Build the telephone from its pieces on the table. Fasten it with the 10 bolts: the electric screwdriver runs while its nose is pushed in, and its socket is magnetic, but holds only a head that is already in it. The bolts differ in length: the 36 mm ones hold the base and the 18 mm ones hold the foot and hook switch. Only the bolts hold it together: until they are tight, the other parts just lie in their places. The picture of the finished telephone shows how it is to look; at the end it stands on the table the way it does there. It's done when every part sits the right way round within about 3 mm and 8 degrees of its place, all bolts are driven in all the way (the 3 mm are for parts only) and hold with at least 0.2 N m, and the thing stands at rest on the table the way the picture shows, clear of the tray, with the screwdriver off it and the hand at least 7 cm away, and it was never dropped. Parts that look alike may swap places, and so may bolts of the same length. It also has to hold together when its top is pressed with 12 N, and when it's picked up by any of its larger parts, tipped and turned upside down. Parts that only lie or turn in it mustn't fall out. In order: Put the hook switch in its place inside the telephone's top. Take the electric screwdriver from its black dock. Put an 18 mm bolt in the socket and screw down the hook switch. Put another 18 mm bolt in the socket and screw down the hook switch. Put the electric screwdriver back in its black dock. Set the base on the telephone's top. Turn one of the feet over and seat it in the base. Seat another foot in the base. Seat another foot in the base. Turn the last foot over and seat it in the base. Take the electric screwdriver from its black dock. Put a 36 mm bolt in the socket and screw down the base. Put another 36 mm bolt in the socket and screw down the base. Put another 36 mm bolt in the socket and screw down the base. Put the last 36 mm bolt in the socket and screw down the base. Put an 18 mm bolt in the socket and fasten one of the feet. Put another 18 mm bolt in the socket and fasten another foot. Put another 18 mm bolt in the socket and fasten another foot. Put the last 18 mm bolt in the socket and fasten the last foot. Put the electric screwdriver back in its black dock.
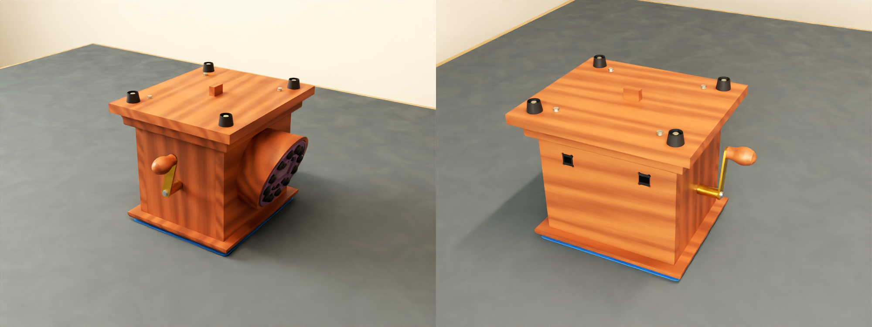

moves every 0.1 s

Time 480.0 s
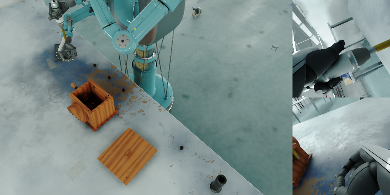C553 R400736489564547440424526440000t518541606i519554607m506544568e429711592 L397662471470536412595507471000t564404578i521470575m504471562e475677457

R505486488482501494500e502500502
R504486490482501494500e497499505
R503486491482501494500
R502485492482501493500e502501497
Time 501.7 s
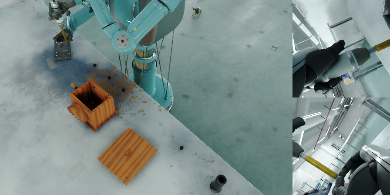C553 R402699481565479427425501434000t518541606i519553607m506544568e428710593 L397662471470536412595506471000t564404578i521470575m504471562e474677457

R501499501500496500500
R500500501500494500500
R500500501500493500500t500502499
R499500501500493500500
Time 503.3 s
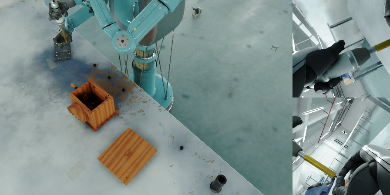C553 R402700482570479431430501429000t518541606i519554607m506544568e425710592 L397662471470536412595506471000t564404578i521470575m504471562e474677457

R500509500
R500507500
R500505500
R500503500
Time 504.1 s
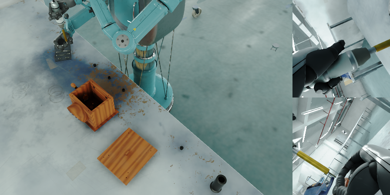C553 R402704482569479431430501429000t518542606i519553607m506544568e427710590 L397662471470536412595506471000t564404578i521470575m504471562e474677457

hold
hold
hold
hold
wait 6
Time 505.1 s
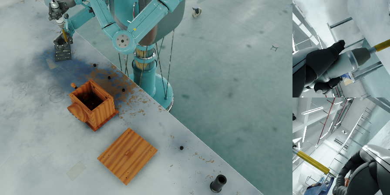C553 R402704482569479431430501429000t518542606i519553607m506544568e427710590 L397662471470536412595506471000t564404578i521470575m504471562e474677457

hold
hold
hold
R497502504t499500500m500499501
R492505508t500498500i500501500m500499503
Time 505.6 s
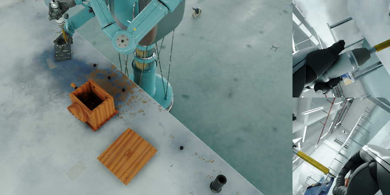C553 R402704482569479431430501429000t518542606i519553607m506544568e427710591 L397662471470536412595506471000t564404578i521470575m504471562e474677457

R486507514499500500500t499493501i499507500m500500505
R482507518t500493501i499507501m500500505
R486505514m500500502
R494502506m500500502
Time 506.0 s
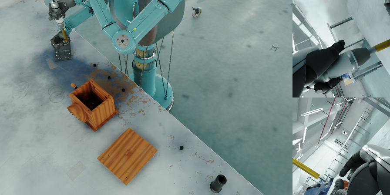C553 R396707488569478431430501429001t518535606i518559608m506543573e425710592 L397662471470536412595506471000t564404578i521470575m504471562e474677457

R499500501i500501500
hold
hold
hold
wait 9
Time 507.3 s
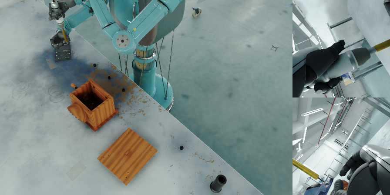C553 R395707488569478431430501429003t518534607i518560608m506543574e425710592 L397662471470536412595506471000t564404578i521470575m504471562e474677457

hold
hold
hold
hold
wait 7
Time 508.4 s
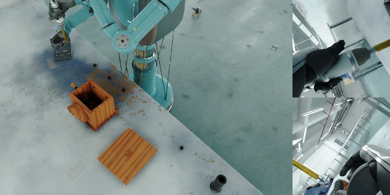C553 R395707488569478431430501429003t518534607i518560608m506543574e425710592 L397662471470536412595506471000t564404578i521470575m504471562e474677457

hold
hold
hold
hold
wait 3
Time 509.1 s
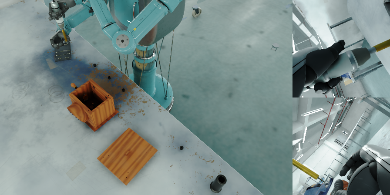C553 R395707488569478431430501429003t518534607i518560608m506543574e425710592 L397662471470536412595506471000t564404578i521470575m504471562e474677457

hold
hold
hold
hold
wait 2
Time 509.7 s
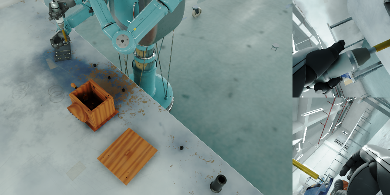C553 R395707488569478431430501429003t518534607i518560608m506543574e425710592 L397662471470536412595506471000t564404578i521470575m504471562e474677457

hold
hold
hold
hold
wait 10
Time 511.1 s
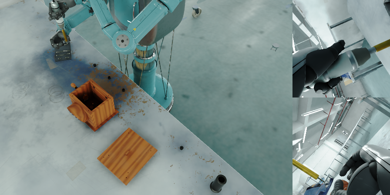C553 R395707488569478431430501429003t518534607i518560608m506543574e425710592 L397662471470536412595506471000t564404578i521470575m504471562e474677457

hold
hold
hold
hold
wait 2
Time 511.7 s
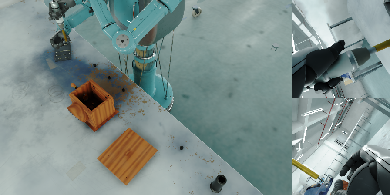C553 R395707488569478431430501429003t518534607i518560608m506543574e425710592 L397662471470536412595506471000t564404578i521470575m504471562e474677457

hold
hold
hold
hold
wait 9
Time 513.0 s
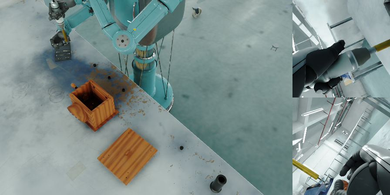C553 R395707488569478431430501429003t518534607i518560608m506543574e425710592 L397662471470536412595506471000t564404578i521470575m504471562e474677457

hold
hold
hold
hold
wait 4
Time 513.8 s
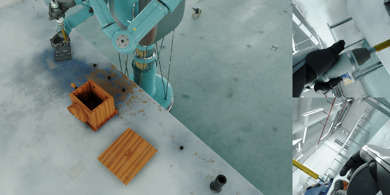C553 R395707488569478431430501429003t518534607i518560608m506543574e425710592 L397662471470536412595506471000t564404578i521470575m504471562e474677457

hold
hold
hold
hold
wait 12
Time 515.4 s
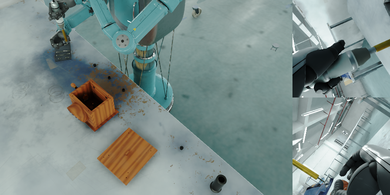C553 R395707488569478431430501429003t518534607i518560608m506543574e425710592 L397662471470536412595506471000t564404578i521470575m504471562e474677457

hold
hold
hold
hold
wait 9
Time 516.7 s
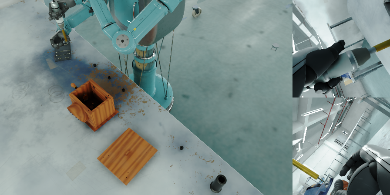C553 R395707488569478431430501429003t518534607i518560608m506543574e425710592 L397662471470536412595506471000t564404578i521470575m504471562e474677457

hold
hold
hold
hold
R500500501502500502500 L502500497
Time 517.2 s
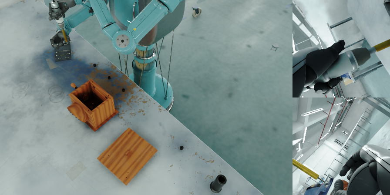C553 R395707488570479431430501429003t518534607i518560608m506543574e425710592 L397662471470536412595506471000t564404578i521470575m504471562e474677457

R499500501503500504500 L505501493
R497499502506499507500 L509503487
R495498502508499510500 L512505481
R494498503510499513500 L515506475
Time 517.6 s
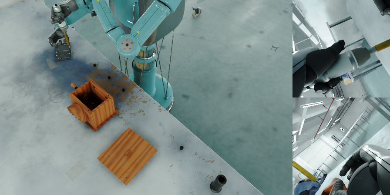C553 R394707489572493431431499428003t518534607i518560608m506543574e420708596 L401664464470536412595506471000t564404578i521470575m504471562e479678453

R494499504511499514500 L517507471
R492499505511499514500 L519509469
R492499505511499514500 L519508469
R491499505512500515500 L520509469
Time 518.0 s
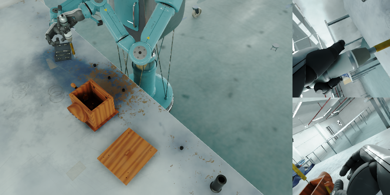C553 R391707491571519433432496427003t518534607i518560608m506543574e411703602 L409667452470536412595506470000t564404578i521470575m504471562e492681445

R491498505511500515500 L520508468e536499479
R490498506511499515500e475480513 L520509468
R490498507511499514500 L519508468
R488498507511500514500 L519509468
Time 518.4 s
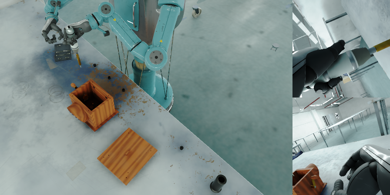C553 R386708494565544438434493425003t518534607i518560608m506543574e401695607 L418671438470536412595506471000t564404578i521470575m504471562e508681437

R488497507511500515500 L520508468
R487496508511500515500 L520509468
R486496509511500515500 L519509468
R486497509511500515500 L519508468
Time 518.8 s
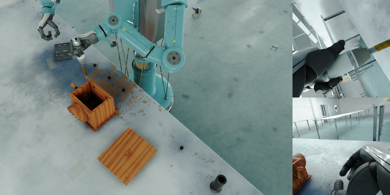C553 R380707497552566447436490424003t518534607i518560608m506543574e394688609 L426675425470536412595506471000t564404578i521470575m504471562e524678433

R486496508511500515500 L520508468
R485495509510501515500 L518509471e533486494
R484495510510501515500 L515512475
R484494510511501515500 L511515482
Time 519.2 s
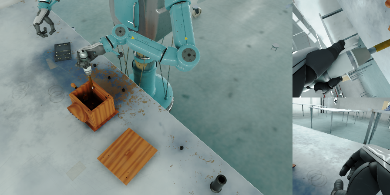C553 R373706501535583457437487423003t518534607i518560608m506543574e389683610 L434679414470536412595506471000t564404578i521470575m504471562e538673431

R483494510511501515500 L507517488
R483493510510501515500 L504519494
R482492511510501515500 L502520498
R482490511510501516500 L501520500
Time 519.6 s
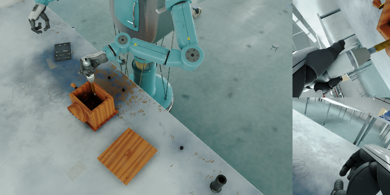C553 R365703506515594470439485422003t518534607i518560608m506543574e386679610 L435688411471536412595506471000t564404578i521470575m504471562e543675432

R482490511510501516500 L500519501
R482489511510501515500 L500516501
R483490510509502513500 L500512501
R487492508507501511500 L500507501
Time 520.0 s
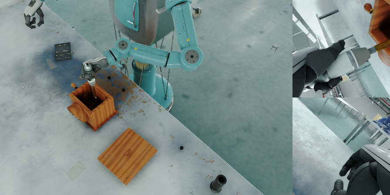C553 R357699511494598482441482421003t518534607i518560608m506543574e383675609 L435694412470536412595506471000t564404578i521470575m504471562e543678435

R491495505505501508500 L500504500
R495497502
R499499501501500501500
hold
hold
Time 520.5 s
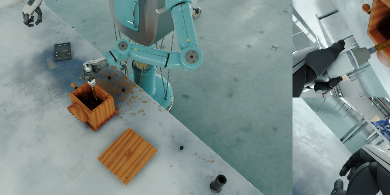C553 R355698512489598485442481421003t518534607i518560608m506543574e382674608 L435695411470536412595506471000t564404578i521470575m504471562e543678435

hold
hold
hold
hold
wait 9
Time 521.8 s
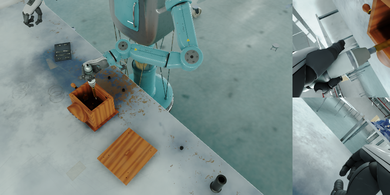C553 R355698512489598485442481421003t518534607i518560608m506543574e382674608 L435694411470536412595506471000t564404578i521470575m504471562e543678435

hold
hold
hold
hold
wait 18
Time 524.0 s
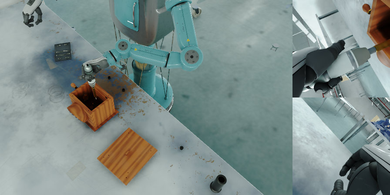C553 R355698512489598485442481421003t518534607i518560608m506543574e382674608 L435694411470536412595506471000t564404578i521470575m504471562e543678435

hold
hold
hold
hold
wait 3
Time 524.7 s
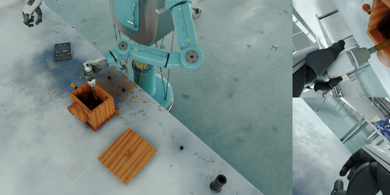C553 R355698512489598485442481421003t518534607i518560608m506543574e382674608 L435694411470536412595506471000t564404578i521470575m504471562e543678435

hold
hold
hold
hold
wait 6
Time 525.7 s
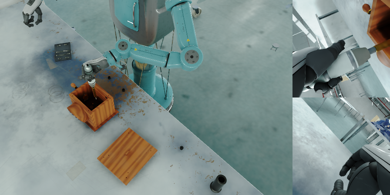C553 R355698512489598485442481421003t518534607i518560608m506543574e382674608 L435694411470536412595506471000t564404578i521470575m504471562e543678435

hold
hold
hold
hold
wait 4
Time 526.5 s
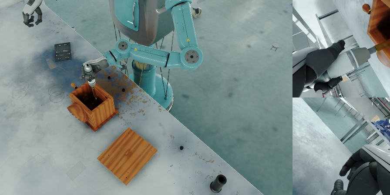C553 R355698512489598485442481421003t518534607i518560608m506543574e382674608 L435694411470536412595506471000t564404578i521470575m504471562e543678435

hold
L501501501
L501502501
L500503500
L500505500
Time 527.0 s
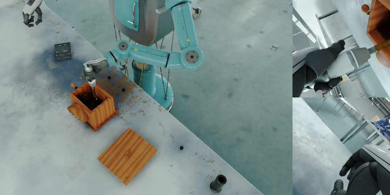C553 R355698512489598485442481421003t518534607i518560608m506543574e382674608 L435695411470536412595506471000t564404578i521470575m504471562e543679435

L500506501
L500505501
R500500500 L500505500
L500506500
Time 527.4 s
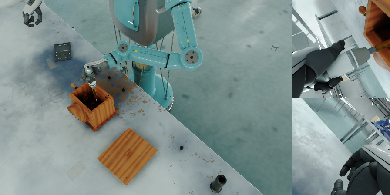C553 R355698512489598485442481421003t518534607i518560608m506543574e382674608 L435698412470536412595506471000t564404578i521470575m504471562e544680436

L500506500
L500505500
L500505500
L500505500
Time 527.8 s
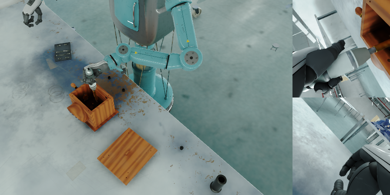C553 R355698512489598485442481421003t518534607i518560608m506543574e382674608 L435700411470536412595506471000t564404578i521470575m504471562e544681437

L500505500
L500505500
L500506500
L500506501
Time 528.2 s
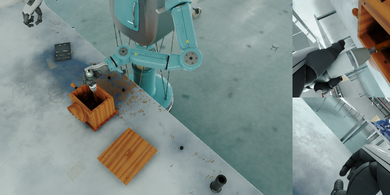C553 R355698512489598485442481421003t518534607i518560608m506543574e382674608 L435703411471536412595506471000t564404578i521470575m504471562e544682438

L500506501
L500505500
L500505500
L500505500
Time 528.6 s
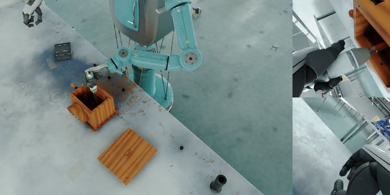C553 R355698512489598485442481421003t518534607i518560608m506543574e382674608 L435705411470536412595506471000t564404578i521470575m504471562e544683439

L500505501
L500504500
hold
L501502500
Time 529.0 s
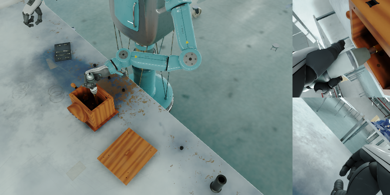C553 R355698512489598485442481421003t518534607i518560608m506543574e382674608 L435707411470536412595506471000t564404578i521470575m504471562e544684439

L501502501e500498499
hold
L500501500
L500502500
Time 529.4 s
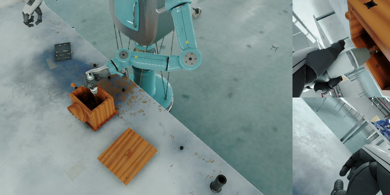C553 R355698512489598485442481421003t518534607i518560608m506543574e382674608 L435708411470536412595506471000t564404578i521470575m504471562e544684439

L500502500
L500502500
L500503500
L501503500
